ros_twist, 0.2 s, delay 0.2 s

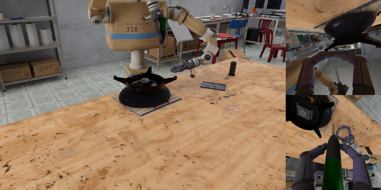R 370 45 314, 25 24 -94, -71 70 -1, 26, tips 0 -21 145, 0 21 146. L 383 106 105, -2 -97 -25, 98 -7 18, 0, tips 0 7 130, 0 -6 130. Base. Camera 1518 -424 542, -86 26 -43, 30 96 0

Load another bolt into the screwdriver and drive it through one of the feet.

right_twist: {linear: {x: 0.000, y: 0.000, z: 0.000}, angular: {x: 0.00, y: 0.00, z: 0.00}}
right_gripper: {position: 0.011}
right_thumb: {thumb_x: 0.000, thumb_y: 0.000, thumb_z: 0.000}
right_index: {index_x: 0.000, index_y: 0.000, index_z: 0.000}
left_twist: {linear: {x: -0.016, y: -0.098, z: 0.063}, angular: {x: -0.42, y: 0.23, z: 0.35}}
left_gripper: {position: 0.000}
left_thumb: {thumb_x: 0.000, thumb_y: 0.000, thumb_z: 0.000}
left_index: {index_x: 0.000, index_y: 0.000, index_z: 0.000}
cmd_vel: {linear: {x: 0.000, y: 0.000}, angular: {z: 0.00}}
